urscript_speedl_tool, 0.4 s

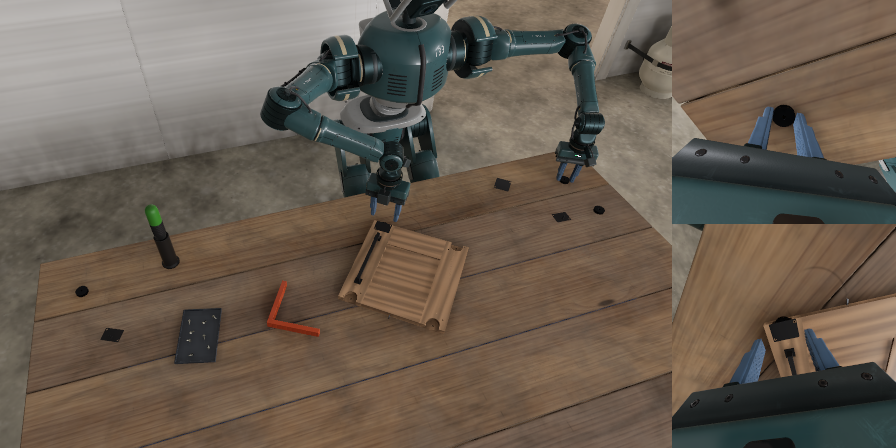R 143 1019 990, -1 100 0, 93 1 -37, 56. L 742 1069 1203, 1 100 1, -98 0 22, 30. Base. Camera 1847, 0 73 68, 100 0 0

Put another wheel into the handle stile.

speedl(in_tool([0.000, 0.000, 0.000, 0.00, 0.00, 0.00]), a=5) # right
rq_move(124) # right
speedl(in_tool([0.022, 0.024, -0.054, 0.00, 0.00, 0.00]), a=5) # left
rq_move(194) # left
set_base([0.000, 0.000, 0.000])
